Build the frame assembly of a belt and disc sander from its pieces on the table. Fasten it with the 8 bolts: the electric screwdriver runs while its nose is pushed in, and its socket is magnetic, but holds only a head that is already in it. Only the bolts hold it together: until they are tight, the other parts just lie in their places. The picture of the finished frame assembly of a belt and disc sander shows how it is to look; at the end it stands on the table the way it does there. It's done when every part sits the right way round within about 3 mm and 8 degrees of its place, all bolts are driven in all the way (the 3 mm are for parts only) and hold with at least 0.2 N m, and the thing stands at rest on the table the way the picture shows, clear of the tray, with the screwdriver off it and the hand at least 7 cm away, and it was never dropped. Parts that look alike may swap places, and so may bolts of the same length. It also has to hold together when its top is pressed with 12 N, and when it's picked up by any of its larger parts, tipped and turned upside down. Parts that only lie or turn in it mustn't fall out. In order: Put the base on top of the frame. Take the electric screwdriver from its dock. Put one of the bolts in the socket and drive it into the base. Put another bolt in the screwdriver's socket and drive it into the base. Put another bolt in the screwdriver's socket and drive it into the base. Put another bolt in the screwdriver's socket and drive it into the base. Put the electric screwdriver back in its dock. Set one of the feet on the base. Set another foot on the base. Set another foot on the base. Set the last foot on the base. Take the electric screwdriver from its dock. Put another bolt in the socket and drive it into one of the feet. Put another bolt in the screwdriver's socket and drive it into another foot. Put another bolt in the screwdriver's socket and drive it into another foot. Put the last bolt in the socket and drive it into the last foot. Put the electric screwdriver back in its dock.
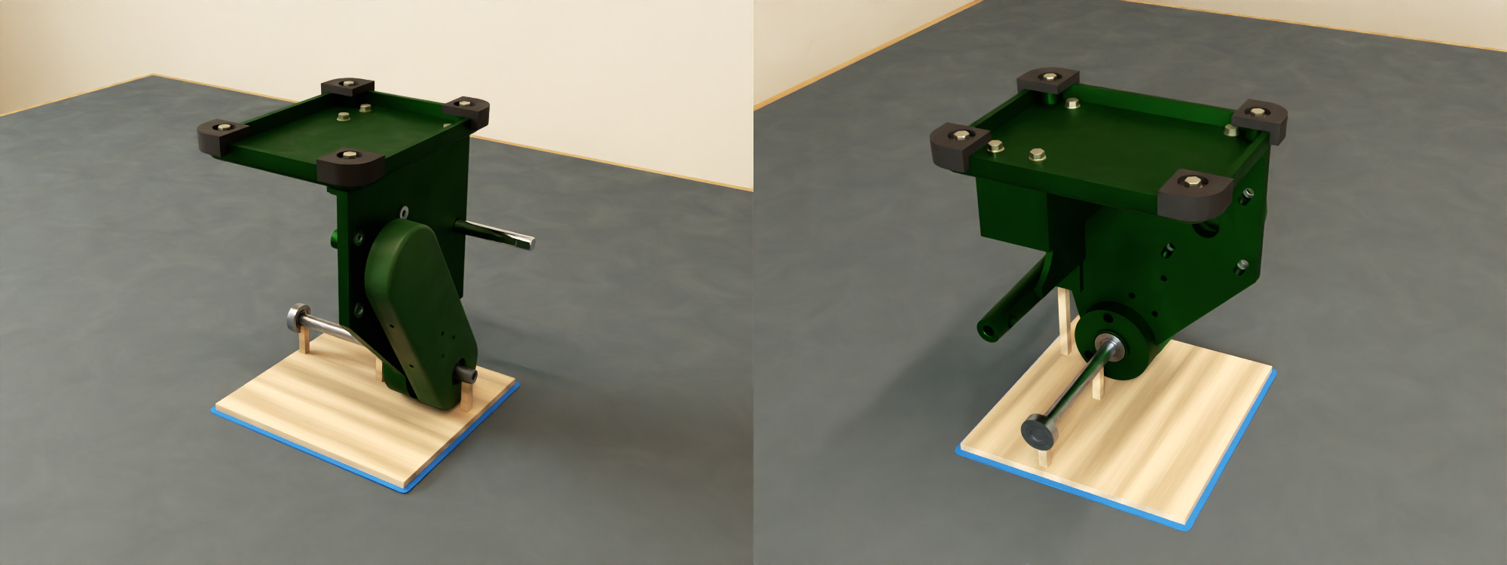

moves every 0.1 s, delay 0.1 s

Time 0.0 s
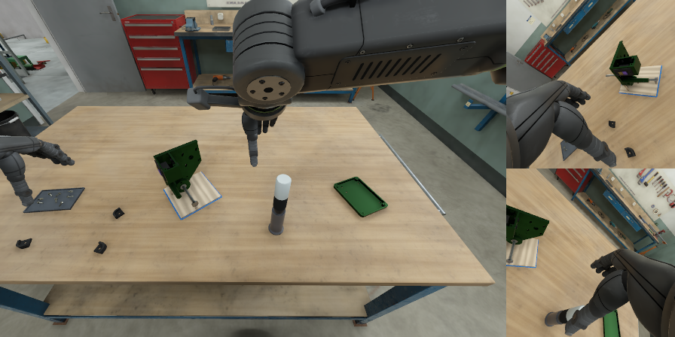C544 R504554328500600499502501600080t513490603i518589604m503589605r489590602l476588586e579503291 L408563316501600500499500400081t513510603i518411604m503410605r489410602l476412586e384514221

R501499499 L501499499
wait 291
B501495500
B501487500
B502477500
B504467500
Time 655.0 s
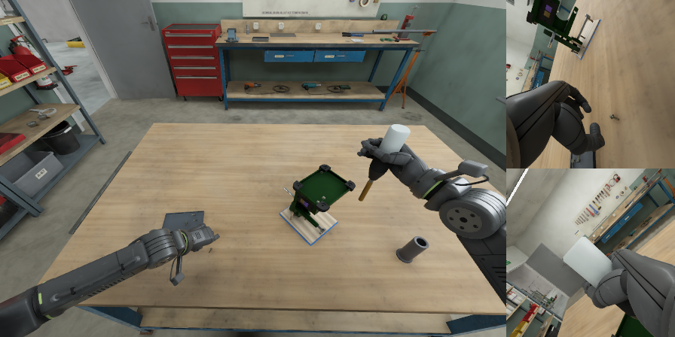C544 R558568339409500542542499591000t515542599i517545604m504537600r489541603l475565592e611600235 L458654325486596526419504442011t515477590i515444592m506463562r492466555l482467550e386602255

Ri499473483 L498503499498477495500
Rr501498499 L498503498498477495500
L498503498498477495500e513516491
L498503498498477496500
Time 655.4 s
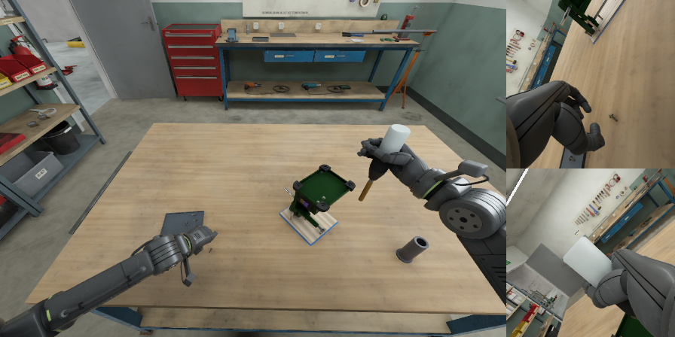C544 R558568339409500542542500591000t515542599i517545604m504537600r490541602l476565592e611600235 L457656324486597520438507422011t515477590i515444592m506463562r492466555l482467550e390608251

Rr500499500 L498502498498477496500
L498502498498477496500
L498503498498477495500
Rr500498499 L498503499498477495500
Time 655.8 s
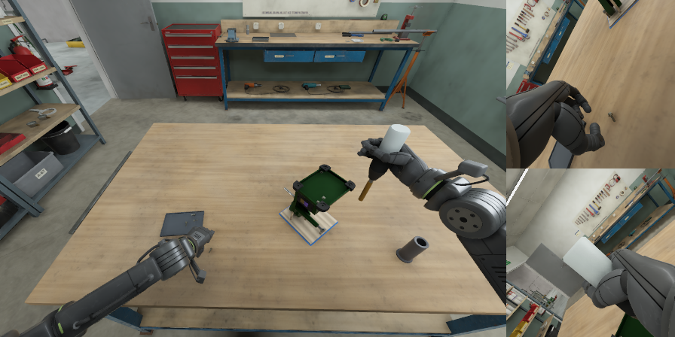C544 R558568339409500542542500591000t515542599i517545604m504537600r490542603l476565592e611600235 L456657324487598513461507408011t515477590i515444592m506463562r492466555l482467550e395613248

L497503499498477495500
L497503499498476495500
L497503498498477495500
L498503498498477496500
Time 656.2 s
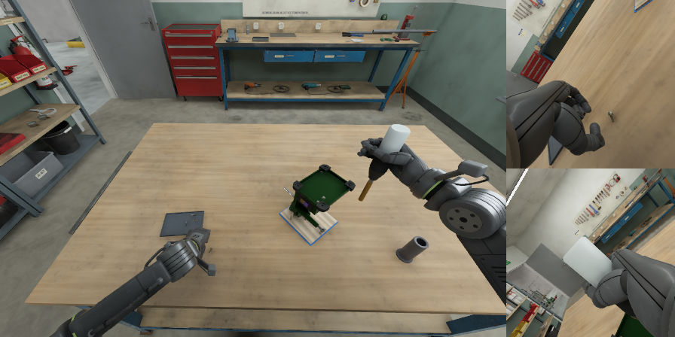C544 R558568339409500542542500591000t515542599i517545604m504537600r490541602l476565592e611600235 L456658324490599508485506401011t515477590i515444592m506463562r492466555l482467550e400617246

L498503498498477496500
L498503498498477496500
L499502499499478495500e535518487
Rr500499500 L499502499499479495500e556524474
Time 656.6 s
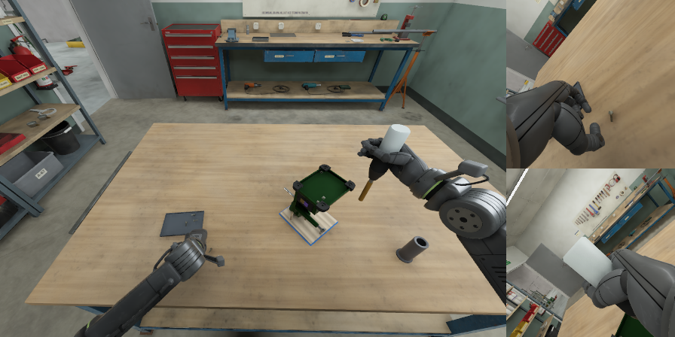C544 R558568339409500542542500591000t515542599i517545604m504537600r490541602l476565592e611600235 L455659323495600503515504401011t515477590i515444592m506463562r492466555l482467550e410623243

L497503499499481496500e566524469
L496503497498483497500e563518474
L496503497498488499500e545510483
hold
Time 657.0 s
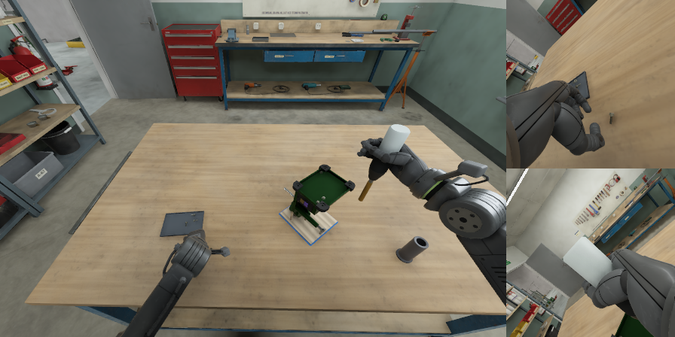C544 R558568338409500542542500591000t515542599i517545604m504537600r489541603l476565592e611600235 L455660323500600500536500407011t515477590i515444592m506463562r492466555l482467550e430630234

hold
L499500499
hold
Rl499500500
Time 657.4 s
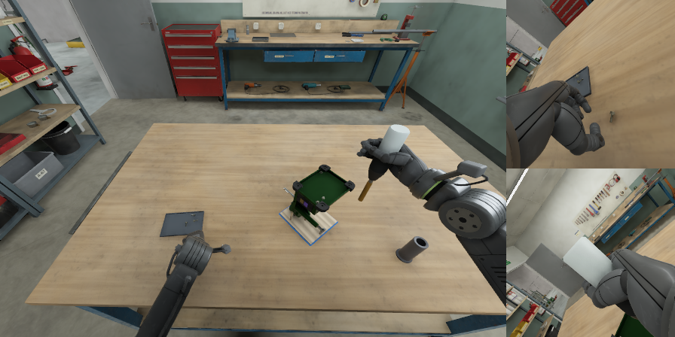C544 R558568339409500542542500591000t515542599i517545604m504537600r489541603l476565592e611600235 L454661323500600500540500408011t515477590i515444592m506463562r492466555l482467550e432631233

hold
hold
Rl501500500
Rl501499500
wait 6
L502503500501497499500
L506508501501495499500
L509513502501493499500
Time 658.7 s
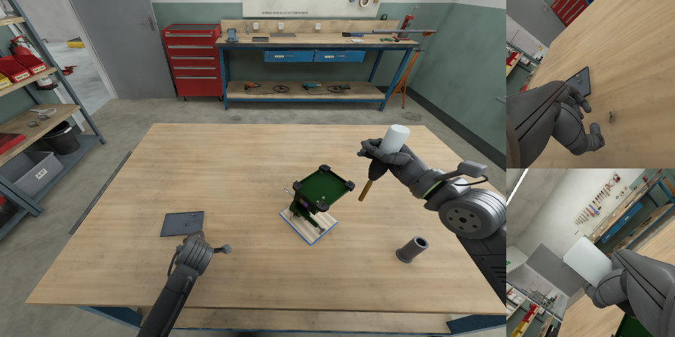C544 R558568339409500542542500591000t515542599i517545604m504537600r489541603l476564592e611600235 L455662323500600500542500409011t515477590i515444592m506463562r492466555l482467550e434631233

Rl499500500 L510516503501492500500
L508515502
L505513501500496500500
Rt506525483l501500500 L502508500
